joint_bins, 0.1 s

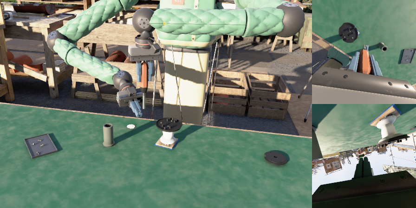R joints 36 52 -71 119 -12 -30 -109, 709 -114 124, 77 54 -34, -57 82 3, 2. L joints 83 21 -90 101 83 -89 106, 720 -90 281, 0 0 -100, 44 -90 0, 29. Torso joints 777. Base. Camera 1753 144 668, -89 -16 -42, -19 98 3

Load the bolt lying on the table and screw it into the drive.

128 128 128 128 127 128 127 1 128 128 128 128 127 128 129 0 128 128 128 128
